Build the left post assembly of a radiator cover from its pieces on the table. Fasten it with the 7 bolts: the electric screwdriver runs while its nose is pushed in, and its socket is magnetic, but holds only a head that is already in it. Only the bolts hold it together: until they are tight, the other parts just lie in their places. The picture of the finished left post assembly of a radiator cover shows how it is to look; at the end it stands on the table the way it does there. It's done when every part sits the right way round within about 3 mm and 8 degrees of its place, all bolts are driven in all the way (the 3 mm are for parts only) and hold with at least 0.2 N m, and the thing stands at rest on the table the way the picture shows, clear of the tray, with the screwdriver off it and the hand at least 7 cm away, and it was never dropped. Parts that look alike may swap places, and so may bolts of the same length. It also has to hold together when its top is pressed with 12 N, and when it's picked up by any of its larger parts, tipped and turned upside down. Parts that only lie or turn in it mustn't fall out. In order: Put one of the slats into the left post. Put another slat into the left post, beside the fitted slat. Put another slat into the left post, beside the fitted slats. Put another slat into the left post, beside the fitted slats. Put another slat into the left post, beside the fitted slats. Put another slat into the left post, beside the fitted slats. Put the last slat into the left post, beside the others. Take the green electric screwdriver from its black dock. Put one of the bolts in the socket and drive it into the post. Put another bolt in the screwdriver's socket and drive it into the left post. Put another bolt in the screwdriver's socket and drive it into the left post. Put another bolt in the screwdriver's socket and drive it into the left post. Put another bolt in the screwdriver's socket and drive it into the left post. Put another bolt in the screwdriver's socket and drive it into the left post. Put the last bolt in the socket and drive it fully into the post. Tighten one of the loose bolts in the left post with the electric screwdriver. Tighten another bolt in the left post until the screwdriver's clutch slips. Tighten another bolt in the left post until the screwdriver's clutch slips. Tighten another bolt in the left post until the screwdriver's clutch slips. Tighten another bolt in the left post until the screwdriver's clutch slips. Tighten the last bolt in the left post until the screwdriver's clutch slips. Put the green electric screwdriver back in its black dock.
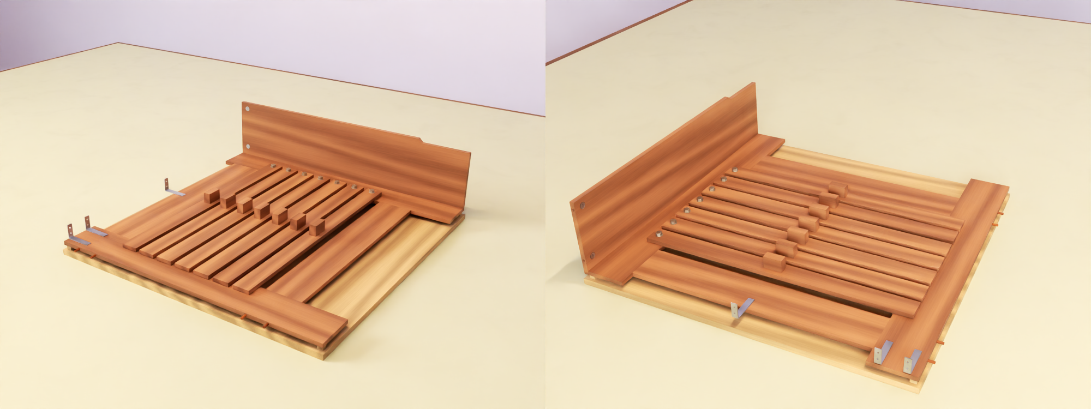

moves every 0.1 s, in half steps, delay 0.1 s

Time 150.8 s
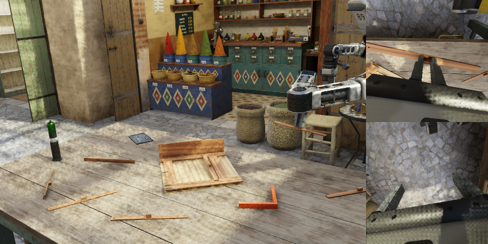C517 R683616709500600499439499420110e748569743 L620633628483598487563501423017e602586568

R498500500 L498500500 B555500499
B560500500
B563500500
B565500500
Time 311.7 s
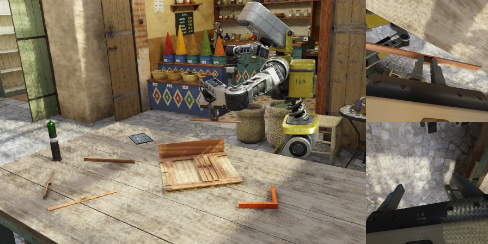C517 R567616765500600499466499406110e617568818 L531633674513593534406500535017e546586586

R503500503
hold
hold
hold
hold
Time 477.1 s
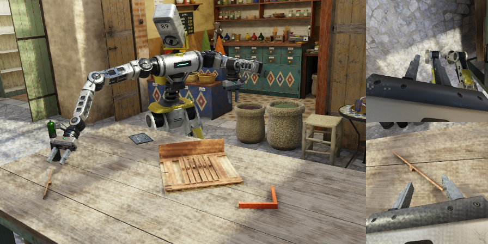C517 R345656615465558426410500543064e379584715 L565633749501600499405500468032e608593806

R475530495
R487530498
R496530501
R498526501
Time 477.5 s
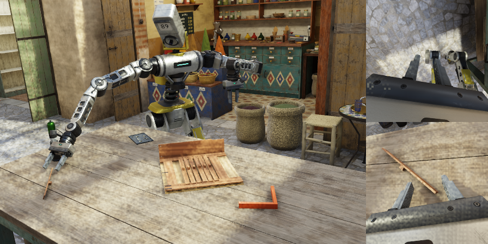C517 R340663615465558426410500543064e383591711 L565633749501600499405500468032e608593806

R498518501
hold
hold
R500498500498500501488
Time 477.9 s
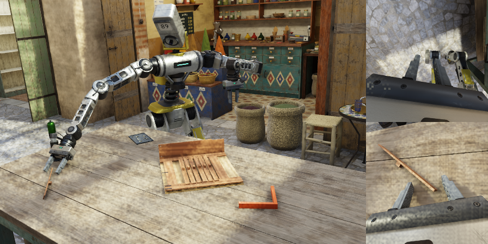C517 R340666615465558426410500543064e384595711 L565633749501600499405500468032e608593806

hold
hold
R500500500
R500500500500500500491
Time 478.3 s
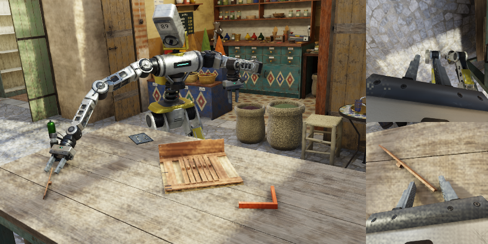C517 R340666615465557426410500543052e384595711 L565633749501600499405500468032e608593806

hold
R500500500500500500492
hold
R500500500502500499492
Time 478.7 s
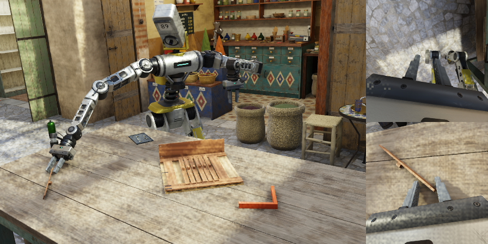C517 R340666615465557426410500543035e384595711 L565633749501600499405500468032e608593806

hold
hold
hold
R500500500500500500493
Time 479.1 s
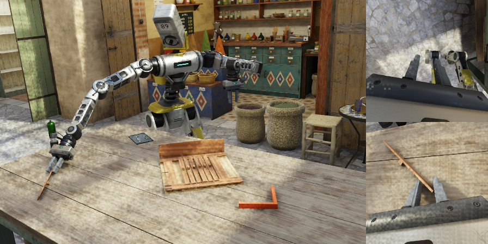C517 R340666615465558426410500543027e384595711 L565633749501600499405500468032e608593806

hold
R500502500500500500494
hold
hold
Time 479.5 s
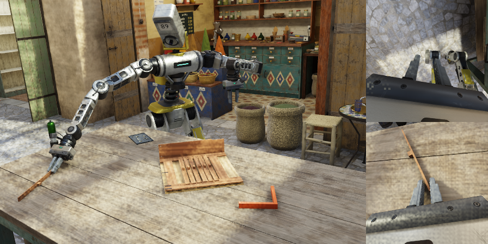C517 R340666615465557426410500543014e384595711 L565633749501600499405500468032e608593806

R500500500500500500496
hold
hold
hold
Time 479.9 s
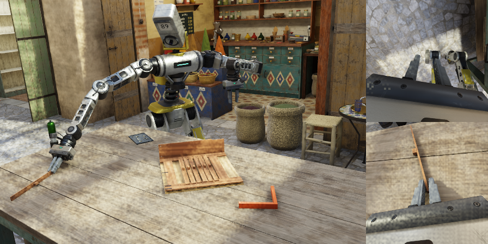C517 R340666615465557426410500543010e384595711 L565633749501600499405500468032e608593806

R500500500500500500490
hold
hold
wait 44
R512502511500506500500
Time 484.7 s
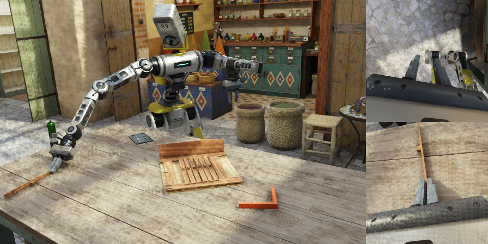C517 R340666615465558426410500543004e384595711 L565633749501600499405500468032e608593806

R528502522500512500500
R546500531500514500500
R558500536500518500500e476478525
R561498537502520499500
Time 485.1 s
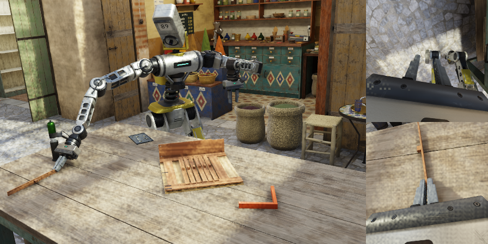C517 R346666619459557428413500549004e380591715 L565633749501600499405500468032e608593806

R559498538502522499500
R556498536500520500500
R554500537500520500500
R556502534500522500500
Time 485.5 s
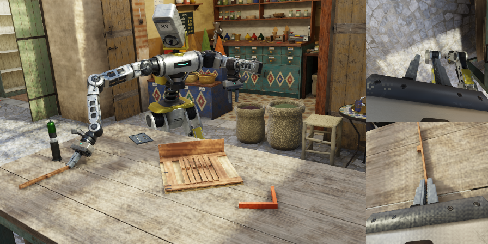C517 R359666627449557436422500562004e378588717 L565633749501600499405500468032e608593806

R557504534500522500500
R556504534500520500500
R556504536500520500500
R558504536500522500500
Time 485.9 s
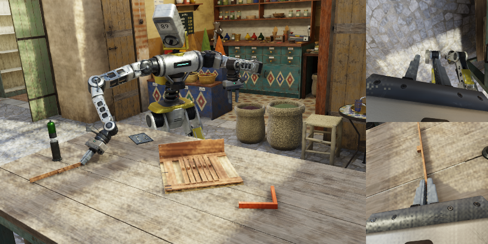C517 R371666635439557445433500574004e379590716 L565633749501600499405500468032e608593806

R562504536500522500500
R565506538500520500500
R566506539500520500500
R564506540502520499500
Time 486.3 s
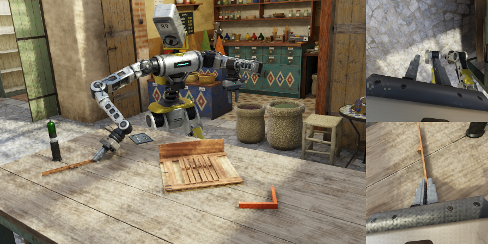C517 R386666644430557456447500585004e383600714 L565633749501600499405500468032e608593806

R561506539502520499500e529534484
R559504539500522500500e533526479
R559504539502522499500e534520476
R558502536502520499500e536516474
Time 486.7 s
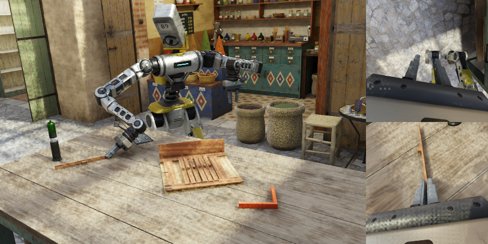C517 R398666652425557467460500592004e388605711 L565633749501600499405500468032e608593806

R557502532501518497500e536514474
R547502527501514497500e529508478
R534500520500510500500
R520500510500506500500
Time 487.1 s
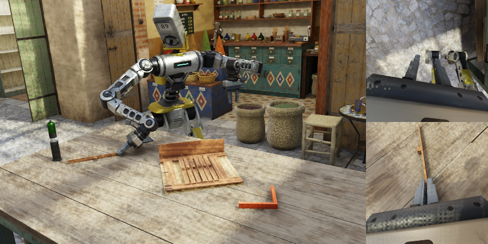C517 R410666660421557478473500596004e397608705 L565633749501600499405500468032e608594806

hold
R500500500
hold
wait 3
R498500501500500500535
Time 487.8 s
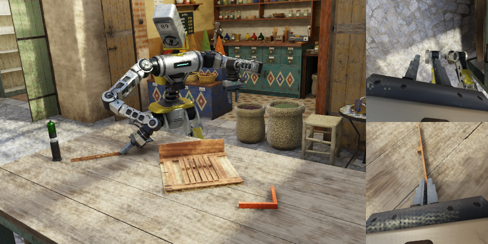C517 R412666661421557479475500597004e397609705 L565633749501600499405500468032e608594806

hold
hold
hold
R500492500e501490496
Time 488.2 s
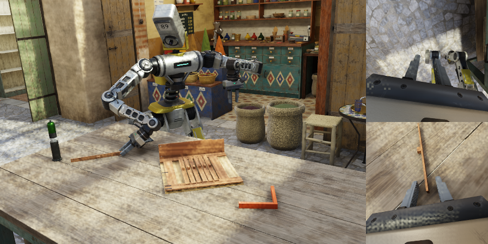C517 R412666661421557479475500597039e397609705 L565633749501600499405500468032e608594806

R500474500
R498456501e490464489
R497450499500500500504e490448482
R497458497e494452483
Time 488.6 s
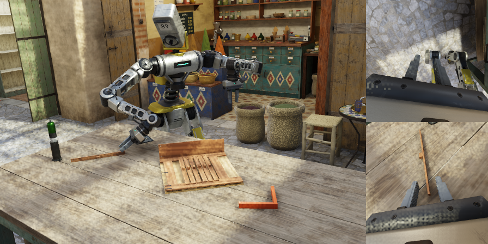C517 R412659661421557479474500597040e396604704 L565634749501600499405500468032e608593806

R499478498500502500497
hold
hold
hold
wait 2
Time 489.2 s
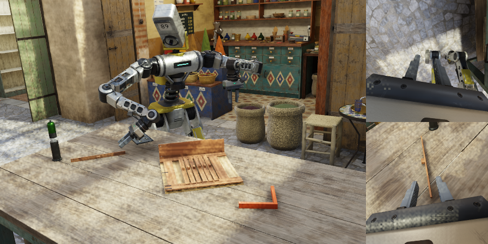C517 R412655660420557480475500597040e395598702 L565633749501600499405500468032e608593806

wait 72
R499494498
R499476492e499476492
R502466474503492495500e495460491
R504476442507474483500
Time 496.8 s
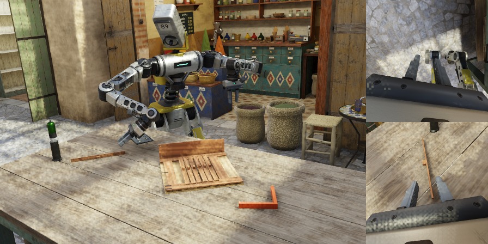C517 R412652659421558479474500597040e395596701 L565633749501600499405500468032e608594806

R506490416512460473500
R511500399515454468500
R514506394518450467500
R507508401523448467500
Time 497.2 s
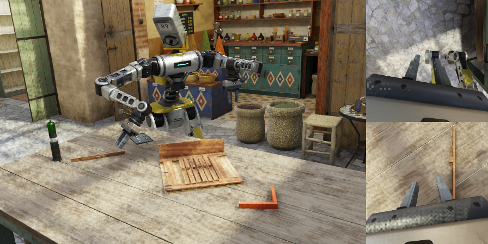C517 R414650640443574465447499585040e391589702 L565633749501600499405500468032e608593806

R499506414526446470500
R490506436529444472500
R481504462531444473500
R470500491535444478500
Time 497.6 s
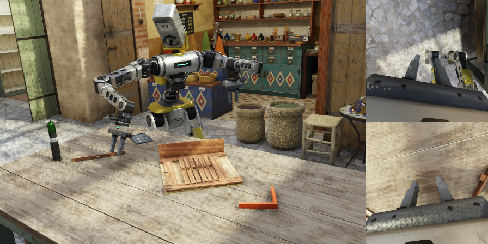C517 R413652624476591467418499557040e390587702 L565633749501600499405500468032e608593806

R460500519538444481500
R449500550539444485500
R441502572539444491500
R438502579539446496500
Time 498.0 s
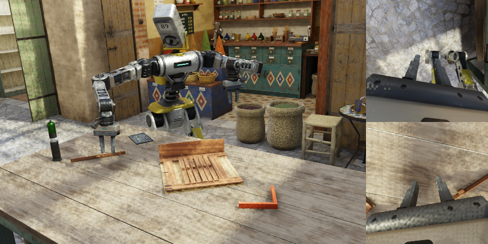C517 R401652633499600493401499512040e387585706 L565633749501600499405500468032e608593806

R439502577538448500500
R445504569535452503500
R455508555528462503500
R469514535516480503500
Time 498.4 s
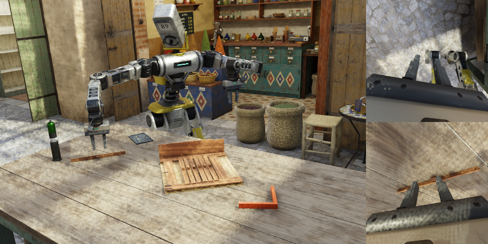C517 R390653646497599516402500480040e385584708 L565633749501600499405500468032e608593806

R483514518
R494508506
hold
hold
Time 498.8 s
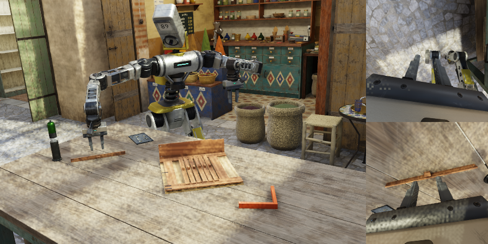C517 R387655650495598520403500475040e384584709 L565633749501600499405500468032e608593806

hold
R500500500
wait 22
R500502500
R501516496
R501534491
R503542491
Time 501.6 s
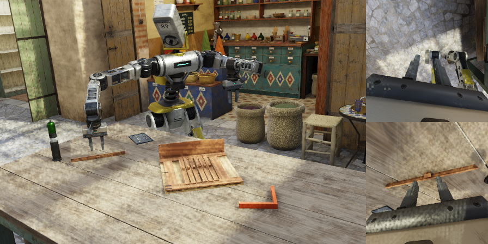C517 R387656649495598520403500475040e384585708 L565633749501600499405500468032e608593806

R503540495500502500500
R500528506
R497518516500500500500
R494508521
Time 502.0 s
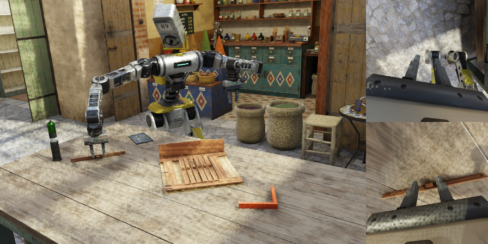C517 R387665649495598520403500476040e386588707 L565633749501600499405500468032e608593806

R491504524
R492502526
R494500525
R495500516
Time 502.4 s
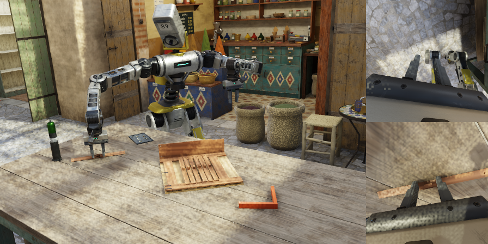C517 R386666654495598520403500476040e383586710 L565633749501600499405500468032e608593806

hold
hold
hold
hold
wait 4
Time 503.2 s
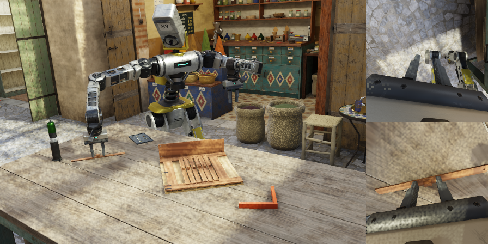C517 R385666656495598520403500476040e381585711 L565633749501600499405500468032e608593806

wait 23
R500500500500500500494
R499500503
R497502505500500500476
hold
hold
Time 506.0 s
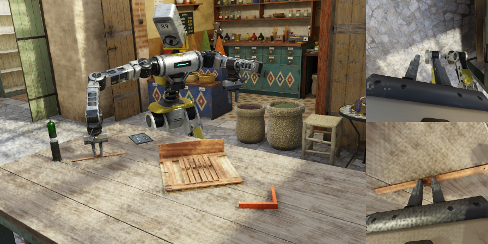C517 R385666656495598520403500476017e381584712 L565633749501600499405500468032e608593806

hold
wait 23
R501488502
R501466502
R510444497
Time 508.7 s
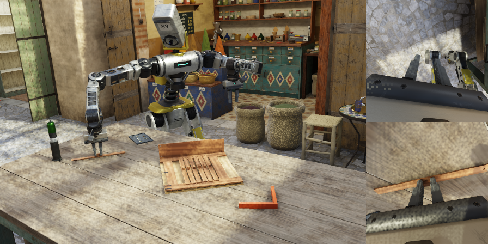C517 R385664657495598520403500476017e381584712 L565633749501600499405500468032e608593806

R527434491
R549440488500504500500
R572456483500510500500
R590474479502512499500
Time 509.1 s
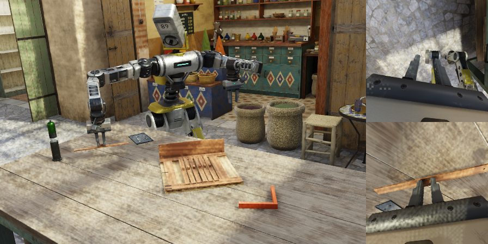C517 R395650654495598520402500479017e381582712 L565633749501600499405500468032e608593806

R598486478502510499500e534512463
R601488481500510500500
R603484485499510498500
R601484494499510498500
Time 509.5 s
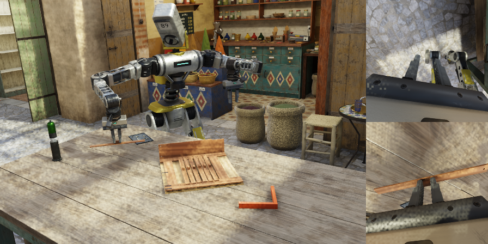C517 R415647650497598521401500486017e387584705 L565633749501600499405500468032e608593806

R599482505500510500500
R595482519500512500500
R592482529500514500500
R586482539500518500500
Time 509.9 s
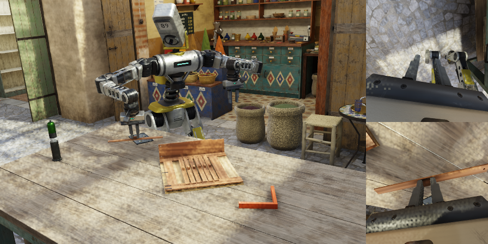C517 R436643653499598520400500495017e394586700 L565633749501600499405500468032e608593806

R583480548502522499500e510496491
R576482559501524497500
R569486568499524498500
R563488576502524499500
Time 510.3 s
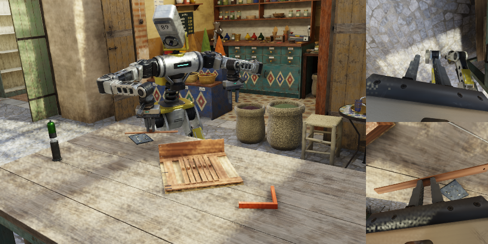C517 R454639664502598520401500511017e396586698 L565633749501600499405500468032e608594806

R560488579502522499500
R558486582502522499500
R556486587502522499500
R553486584500520500500
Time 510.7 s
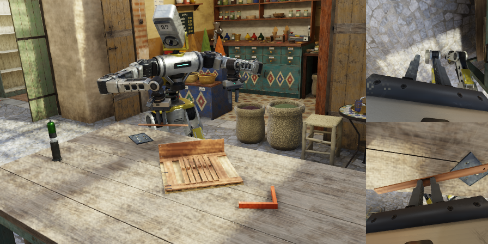C517 R467636682506598520404500528017e397587697 L565633749501600499405500468032e608594806

R547486579500518500500
R541486568502516499500
R535488554502514499500
R524492534502510499500
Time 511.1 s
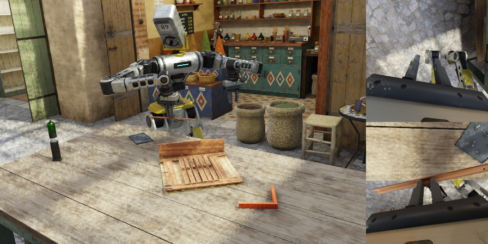C517 R477633698508598519408500540017e401588695 L565633749501600499405500468032e608594806

R511498515
hold
hold
hold
hold
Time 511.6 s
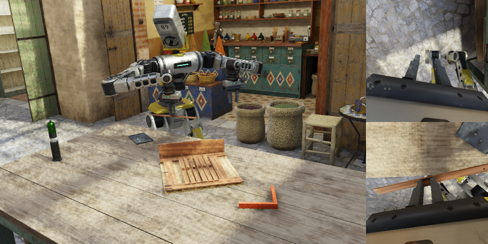C517 R479633702509598519410500543017e403588694 L565633749501600499405500468032e608594806

hold
B500500502
R506500500 L502500506500498500500 B500500510
R516500499500496500500 L507500515500494500500 B500500525
R530498501498490501500 L515500527500490500500 B500500540
R538498503498488501500 L518500534500488500500 B500500553
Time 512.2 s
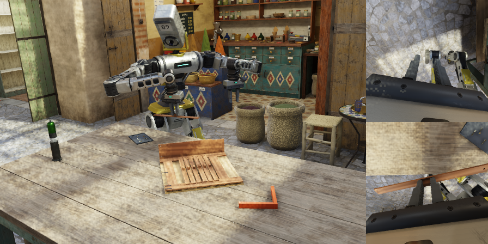C517 R484633701508598520408500539017e408589690 L567633754501600499407500463032e608594812

R538500505500488500500 L515500535500490500500 B500500562
R532500506500490500500 L509500533500492500500 B500500567
R523500507500494500500 L504500524500492500500 B500500569
R513500505 L501500514 B500500568
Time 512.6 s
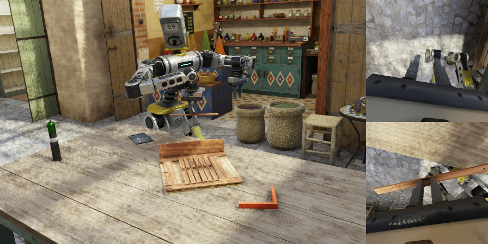C517 R509633706503598521401500513017e439590677 L576633778501600499420500440032e601591844

R502500500 L502500504 B500500562
R492500496 L500500492500502500500 B500500553
R482500491500504498500 L499500480500506500500 B500500541
R475500486500510500500 L499500470500510500500 B500500527
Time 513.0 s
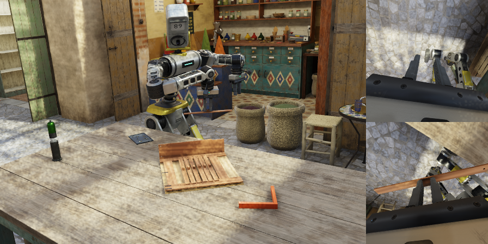C517 R527633713498598521400500493017e463590671 L578633797501600499434500425032e589591868

R468500482500512500500 L499500462500512500500 B501500511
R464500481500512500500 L500500460500512500500 B508500501
R470500484500510500500 L499500465502510500500 B523500499
R483502490 L503502478 B538500500
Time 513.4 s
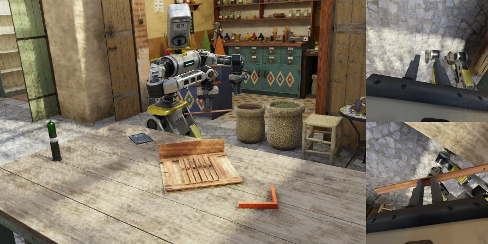C517 R525632710500598520400501497017e462589667 L579633792501600499431500428032e594594860

R497502495502502502500 L506504489500502500500 B546500501
B546500501
L498498500 B538500500
R498500500 B524500500
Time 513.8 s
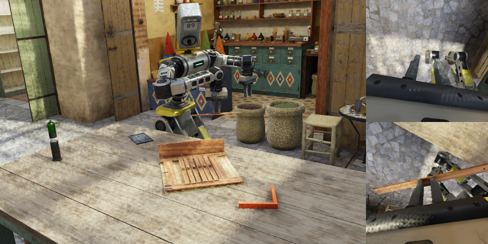C517 R540633699499598521400500499017e477589657 L596634779501600500430501429032e610594848

L498498500 B508500497
R490498499498502498500 L497498495500502500500 B499500488
R483498494498506498500e478488501 L496498485500506500500 B497500479
R483500492500506500500 L499500480500506500500 B499500479
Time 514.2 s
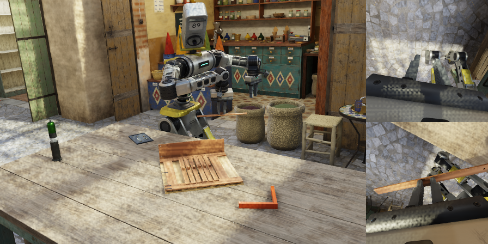C517 R541633696500598520400500501017e476589656 L599633775501600499428500430032e613594844

R492500497 L499502492
R508500503502498500500 L501502510500498500500
R517500508500494500500 L502500518500494500500
R514500505 L503500514
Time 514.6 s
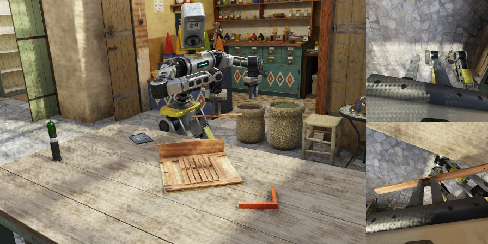C517 R536633694502598521400500507017e468587657 L598634770501600500424501435032e615595838

R506500503
hold
hold
L500500502
hold
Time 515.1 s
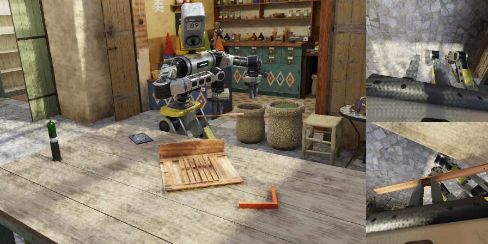C517 R538633695501598521400500505017e471588657 L598634772501600500426501433032e615594841

hold
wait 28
R501500494
R498500474500504500500
R499502450500508500500
